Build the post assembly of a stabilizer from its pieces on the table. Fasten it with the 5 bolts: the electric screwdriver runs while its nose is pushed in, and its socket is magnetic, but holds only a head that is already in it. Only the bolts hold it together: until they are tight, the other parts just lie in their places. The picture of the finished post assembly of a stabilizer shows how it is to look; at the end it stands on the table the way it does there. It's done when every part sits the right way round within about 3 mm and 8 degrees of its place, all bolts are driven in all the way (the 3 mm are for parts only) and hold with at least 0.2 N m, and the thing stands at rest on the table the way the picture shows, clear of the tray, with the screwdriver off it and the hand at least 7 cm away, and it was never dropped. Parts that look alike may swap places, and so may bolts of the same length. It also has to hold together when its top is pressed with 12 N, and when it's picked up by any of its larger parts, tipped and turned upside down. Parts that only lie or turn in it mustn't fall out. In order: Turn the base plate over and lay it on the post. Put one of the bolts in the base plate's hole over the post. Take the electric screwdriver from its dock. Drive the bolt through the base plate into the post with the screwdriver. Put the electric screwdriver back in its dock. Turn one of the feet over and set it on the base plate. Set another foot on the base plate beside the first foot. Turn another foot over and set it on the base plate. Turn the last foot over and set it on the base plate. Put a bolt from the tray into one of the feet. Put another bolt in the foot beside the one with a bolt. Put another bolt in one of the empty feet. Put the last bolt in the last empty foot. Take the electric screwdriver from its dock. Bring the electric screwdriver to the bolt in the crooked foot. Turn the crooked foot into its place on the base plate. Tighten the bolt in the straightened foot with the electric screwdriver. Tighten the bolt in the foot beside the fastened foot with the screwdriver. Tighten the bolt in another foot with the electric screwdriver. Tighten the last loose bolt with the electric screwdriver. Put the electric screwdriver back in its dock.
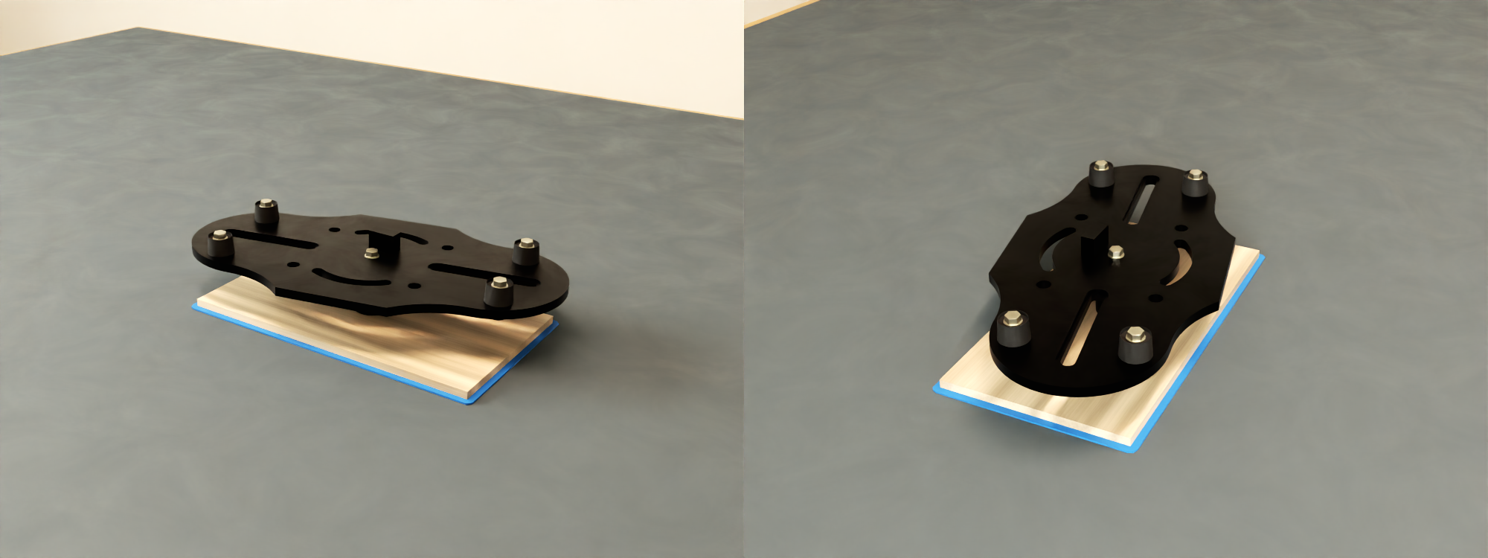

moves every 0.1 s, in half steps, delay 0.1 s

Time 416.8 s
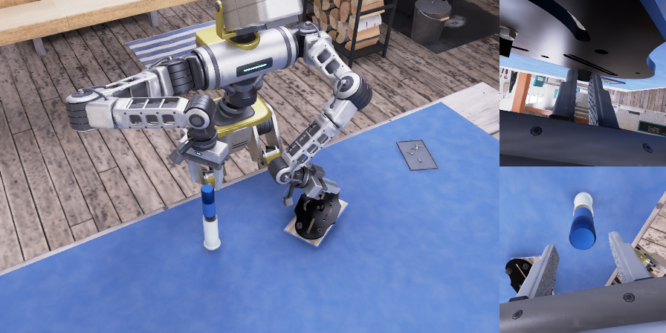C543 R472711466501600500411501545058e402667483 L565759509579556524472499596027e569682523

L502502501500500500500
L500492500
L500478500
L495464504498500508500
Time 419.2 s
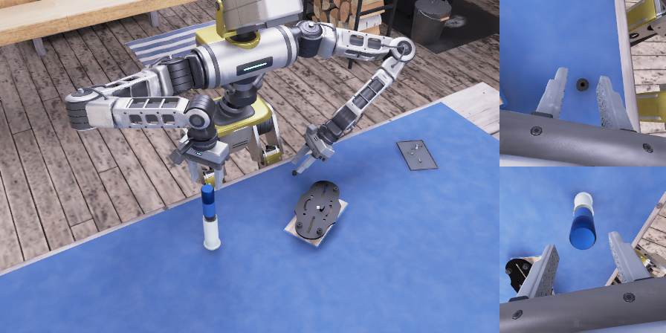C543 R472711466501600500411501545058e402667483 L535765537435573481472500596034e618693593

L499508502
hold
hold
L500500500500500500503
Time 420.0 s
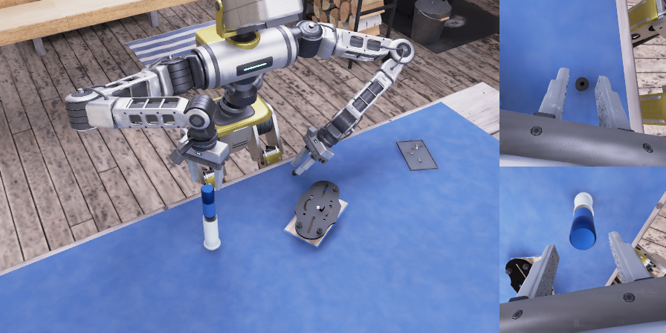C543 R472711466501600500411501545058e402667483 L535765537435573481472500596031e618693593

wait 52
L500504500500500500495
L501512503
L503518504
L504516502
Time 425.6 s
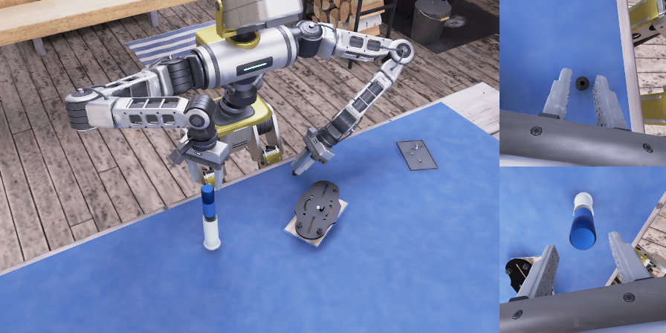C543 R472711466501600500411501545058e402667483 L536767538435573481472500596026e618694593

L502512501
L500510500
L500508500
hold
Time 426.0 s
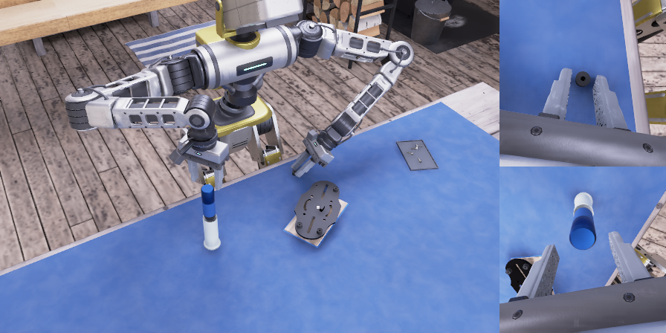C543 R472711466501600500411501545058e402667483 L536770538435573481472500596026e617695593

hold
L500502500502500501474
hold
hold
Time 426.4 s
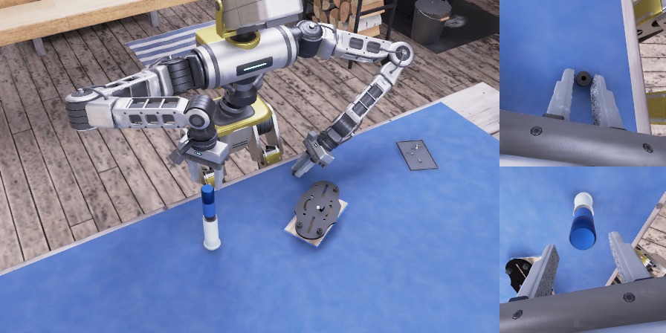C543 R472711466501600500411501545058e402667483 L536770538434573481472500596015e617695593

hold
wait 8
L499498502502502492500
L499490502507502479500
L497486501510502465500
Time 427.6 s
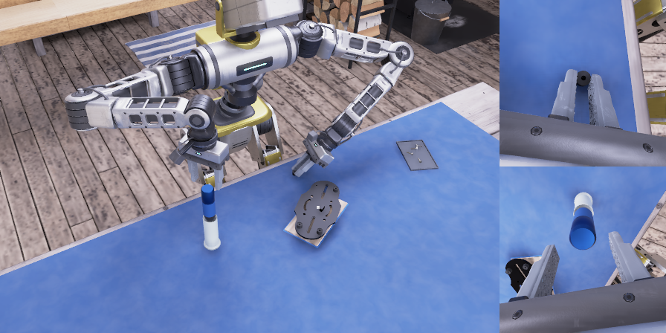C543 R472711466501600500411501545058e402667483 L536769538437576482472500596015e618695591

L498490499513500455500e494490424
L499496497514498449500
L501498498515498447500
L501498498515500447500
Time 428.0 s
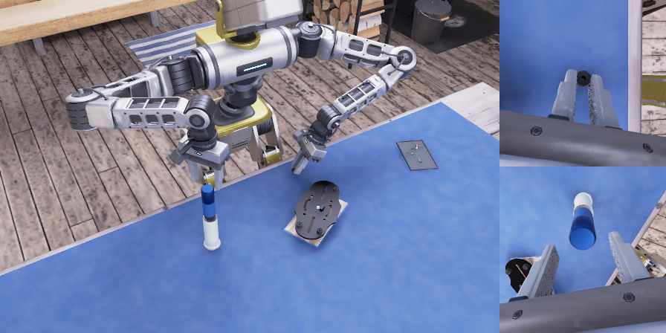C543 R472711466501600500411501545058e402667483 L535768538466594491472499596015e614694571

L501498498515500447500
L501498498515500447500
L500500500515500447500
L501500503515500447500e405498394
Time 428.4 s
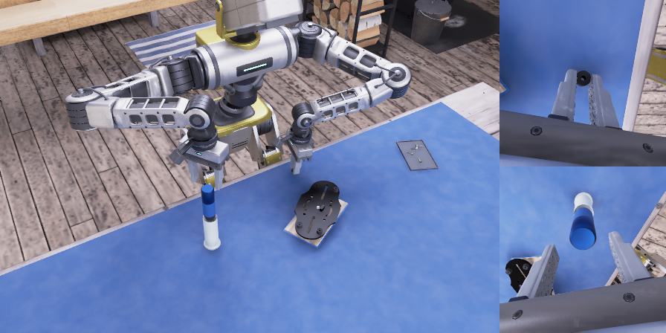C543 R472711466501600500411501545058e402667483 L535767538504600502472499596015e600694546

L502498501515500447500
L500498500515500447500
L500500500515500447500
L499502502514500453500e402498449
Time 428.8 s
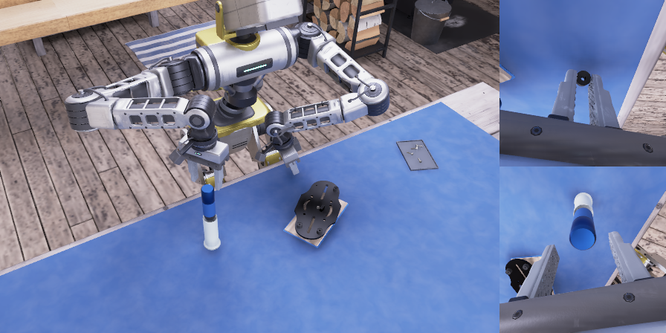C543 R472711466501600500411501545058e402667483 L535767538542590513472499596015e579695529

L498502499511500463500e416490461
L499504497508500473500
L502510501504500484500
L501512503502500492514
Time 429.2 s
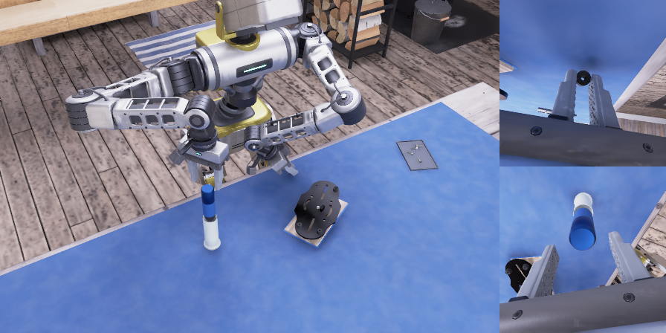C543 R472711466501600500411501545058e402668483 L535768538563575520471499596015e565695524

L500508500501500498508
L500502500
L500500500500500500500
L502494501499500502500
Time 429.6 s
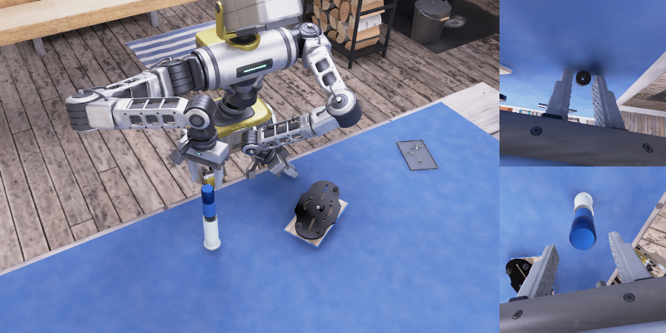C543 R472711466501600500411501545058e402668483 L536769538564574520471499596023e565696524

L504482500497500505500
L506478501495500518500
L504486502491500534504
L502496501487500545503
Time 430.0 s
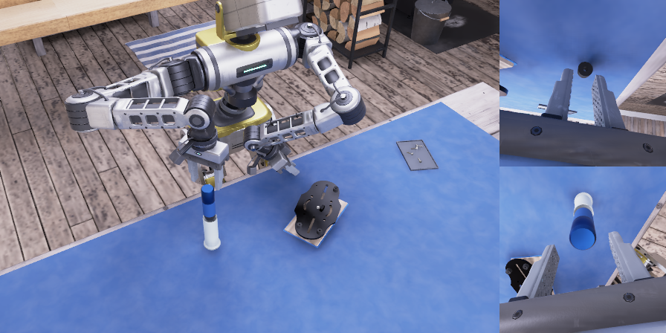C543 R472711466501600500411501545058e402668483 L536766538558580518471499596025e573692526

L500500500486500551500
L500500500486500551500
L500500500486500551500
L498500499486500551500
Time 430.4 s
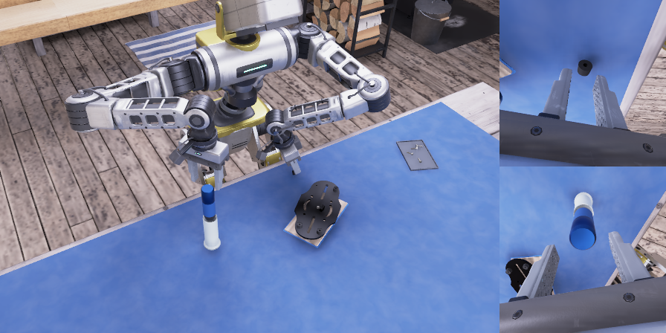C543 R472711466501600500411501545058e402668483 L536766538525597508472499596026e594689539

L500500500485500553504e591496604
Re500494500 L500502500485500553500
L500502500486500551500
L499502502486500551500
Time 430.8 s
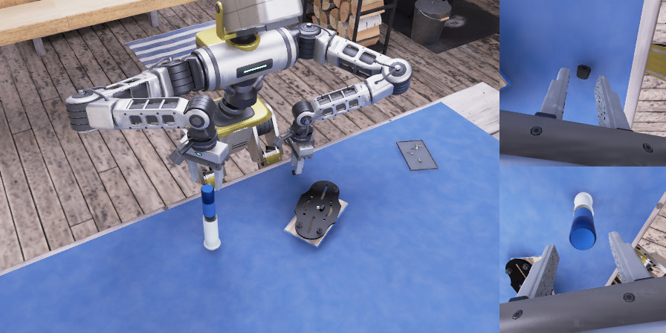C543 R472711466501600500411501545058e402667483 L536766538486599497472499596030e611689562

L499502502486500551500
L499500502485500549500
L500502500489500542503
L499502497492500532500
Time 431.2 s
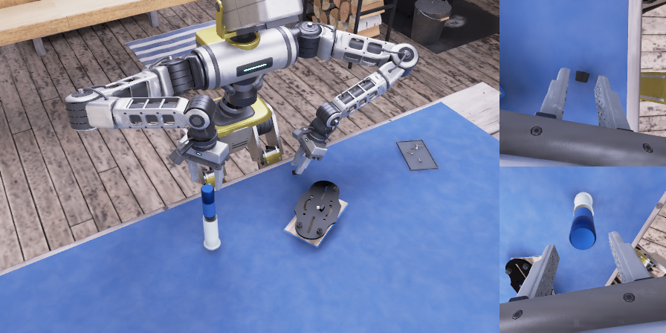C543 R472711466501600500411501545058e402667483 L536766538452587487472499596030e618690585

L500500496493500521496
L501500498495500513500
hold
L500500500
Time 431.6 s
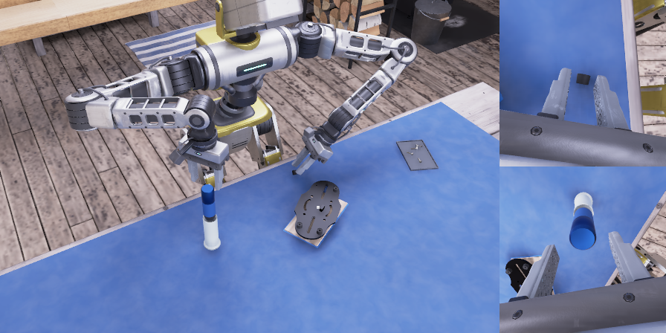C543 R472711466501600500411501545058e402667483 L536766538440578483472500596028e618691589

hold
hold
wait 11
L500500500500500500503
L499506502
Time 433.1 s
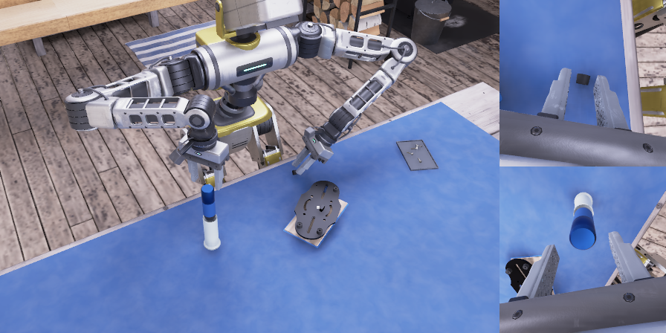C543 R472711466501600500411501545058e402667483 L536766538441579483472500596029e618691589

L501514503500500500495
L501516503
L499514502
L498510499
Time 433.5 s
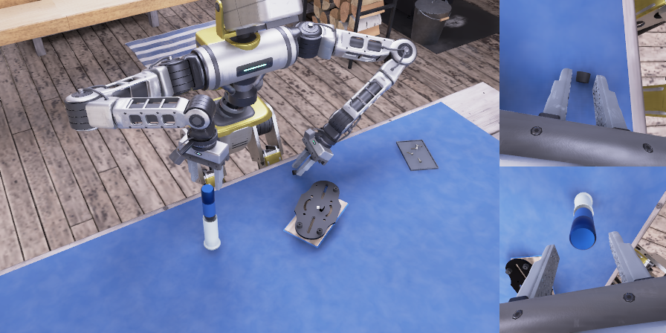C543 R472711466501600500411501545058e402667483 L536769538441579483472500596026e618692589

L498508499
L500506500
hold
hold
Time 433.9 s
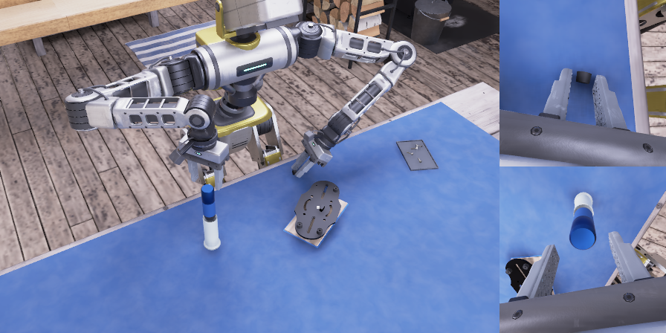C543 R472711466501600500411501545058e402667483 L536770538440578483473500596026e618693588

L500502500500500500474
hold
hold
hold
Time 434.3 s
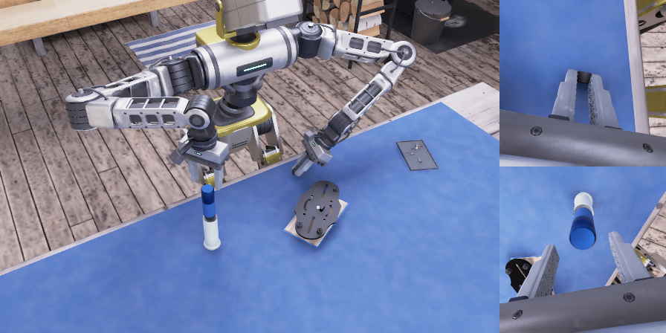C543 R472711466501600500411501545058e402667483 L536770538440578483473500596014e618693588

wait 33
L502500501
L502490501
L503476499502500496500
L504458493503504490500
L507446488506506481500
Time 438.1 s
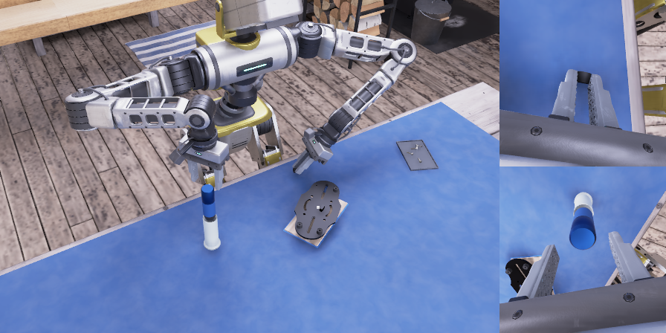C543 R472711466501600500411501545058e402667483 L537765538443580484473500596014e618690589

L511444481509510466500e497452439
L516448475510514453500
L518458471511514447500
L517470473511514447500e460442385
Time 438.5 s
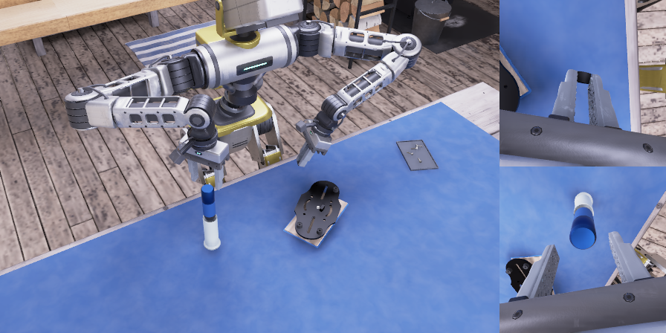C543 R472711466501600500411501545058e402666483 L540754533469595495482500598014e616679572

L517478473508514447500
L516484475506514447500
L516490475505514446500
L515496472505514446500
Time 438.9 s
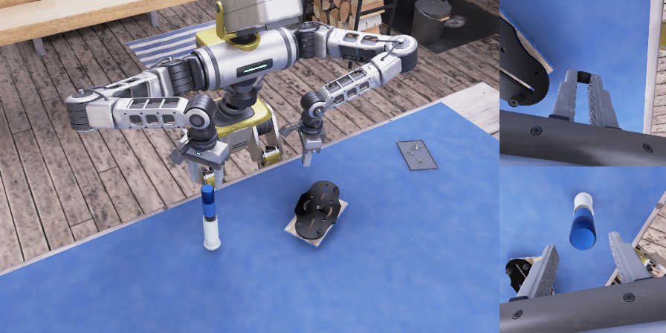C543 R472711466501600499411501545058e402667483 L544750527513599501493500600014e603669549

L515498472502514446500
L515498472499514447500
L515500472499514447500
L514502471499514447500
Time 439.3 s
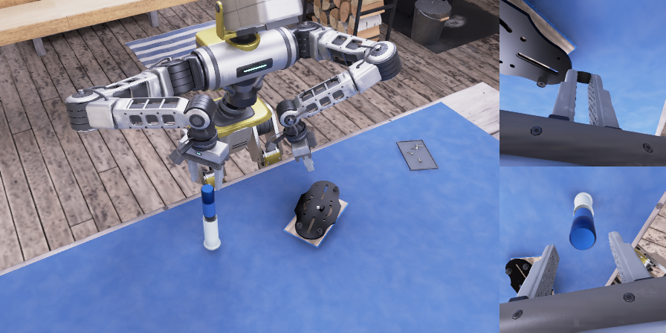C543 R472711466501600500411501545058e402667483 L547750521546589499502500600014e584666533

L514504474497514446500
L516508475495514447500e400512454
L513514475494514453500
L509520480495512463500
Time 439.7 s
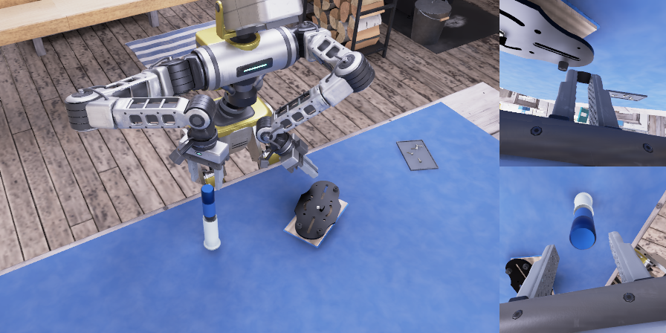C543 R472711466501600500411501545058e402667483 L550752516575566491512500599014e563668523

L506524489497508476500
L504524497
L502516501499500497500
hold
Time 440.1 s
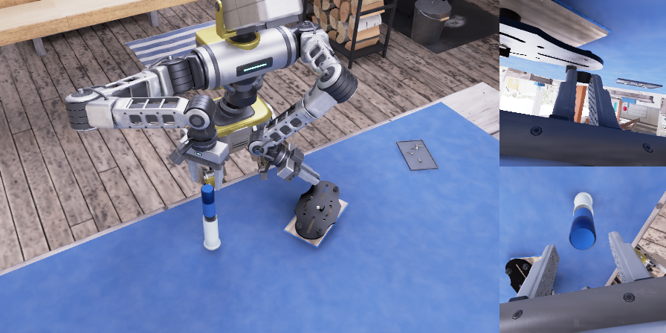C543 R472711466501600500411501545058e402667483 L551757514582556488515500599014e557674521

hold
hold
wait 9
L500504500
L501510498e504516500
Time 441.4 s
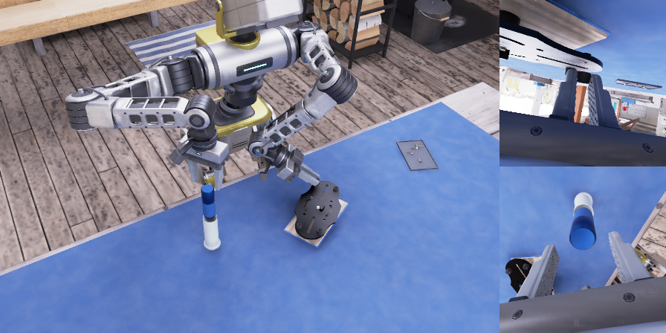C543 R472711466501600500411501545058e402667483 L551757514582556488515500599014e557674521

L503514499e511524501
Re500498500 L502512501e511524501
L500508500
L498508499
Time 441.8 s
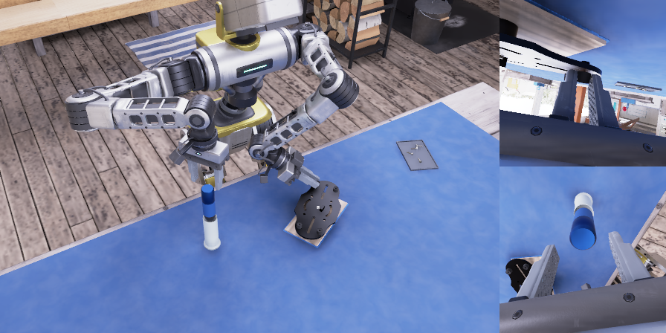C543 R472711466501600499411501545058e402667483 L551759514582556488515500599014e559678521

hold
hold
hold
hold
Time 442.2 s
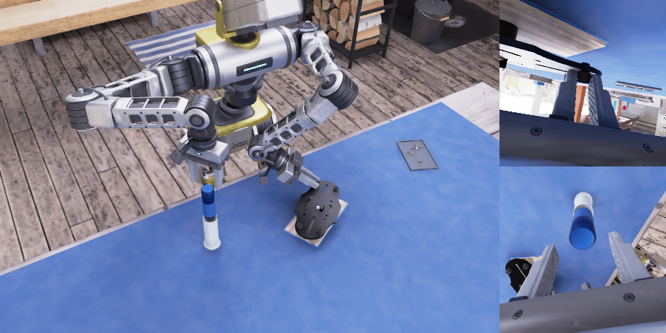C543 R472711466501600500411501545058e402667483 L551759514582556488515500599014e558679521

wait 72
L500506500499500502514
L500506500499500502510
hold
hold
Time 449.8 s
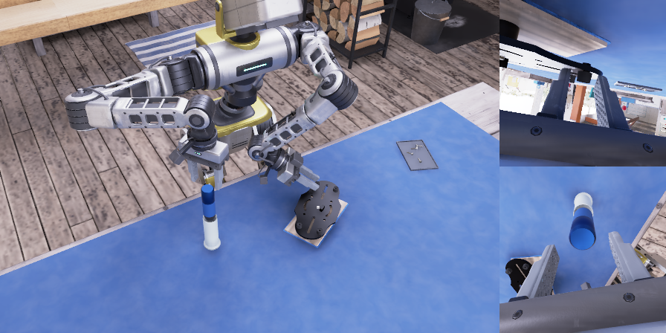C543 R472711466501600500411501545058e402667483 L551759514582556488515500599024e558679521

L499504502
L500492500
L502478501
L518464505500492500500
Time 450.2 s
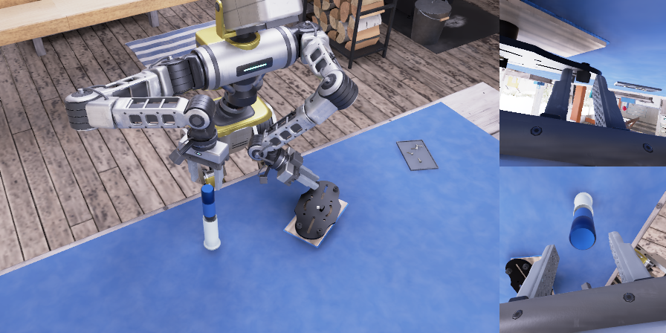C543 R472711466501600500411501545058e402667483 L551758514582556488515500599024e559677521

L535462515502482501500
L564472526501468503500
L587484536499456502500
L599492540500448500500
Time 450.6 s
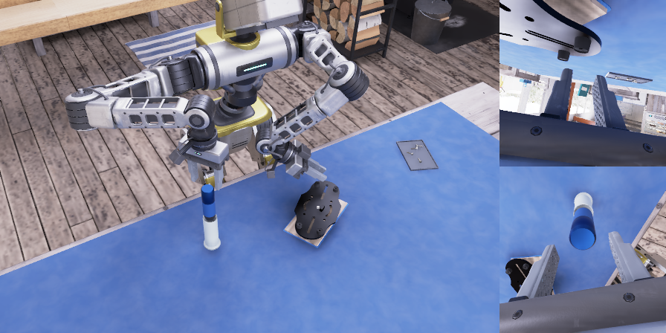C543 R472711466501600500411501545058e402667483 L561752518582557502498500600024e572672525

L598494542500448500500
L596494541500448500500
L597496544499448502500
L595496543499448502500
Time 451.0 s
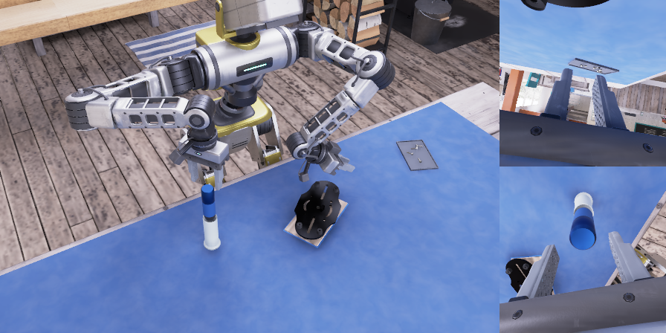C543 R472711466501600500411501545058e402667483 L582750527575558532460500592024e590670536

L593498542500450500500e563490560
L594498540500450500500
L595500538499450502500
L594504537499450502500
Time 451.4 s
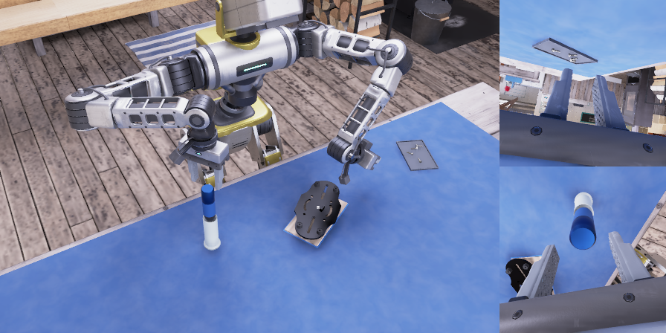C543 R472711466501600500411501545058e402667483 L602750536557559557429500571024e603669549

L589508537500452500500e544526558
L588516539500452500500
L591522538498452499500
L589530537498454499500e520548534
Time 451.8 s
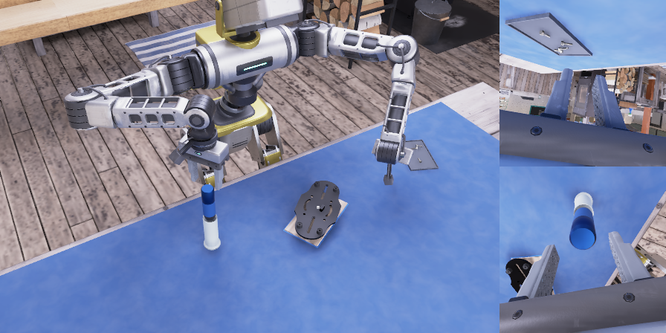C543 R472711466501600500411501545058e402666483 L621752544532559574408499540024e611675560

L584536534498456499500
L572538530498462499500
L559536521498470499500
L537534511498482499500
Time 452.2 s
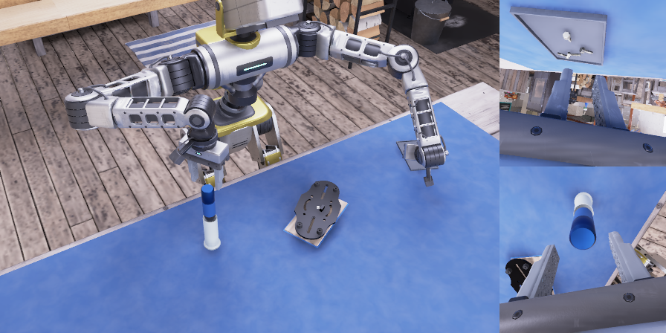C543 R472711466501600500411501545058e402666483 L638759551508560580400500510024e611686562

L519530503
L504518497500500500500
hold
hold
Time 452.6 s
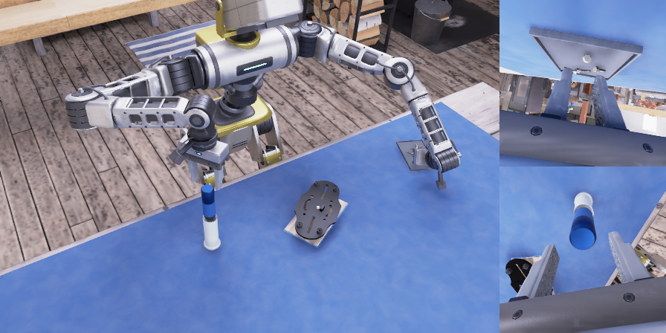C543 R472711466501600500411501545058e402666483 L642764552503560580400499504024e610691560

L501500498
hold
L500500500
hold
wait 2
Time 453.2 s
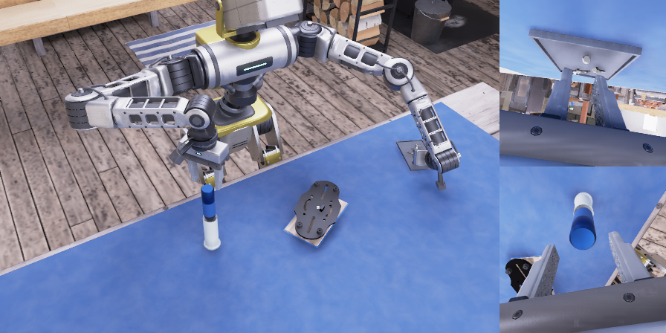C543 R472711466501600500411501545058e402666483 L642764552503560580400500505024e610691560

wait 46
L500500500500500500494
L500504500500494500500
L500508500500484500497
L501514498500480500500
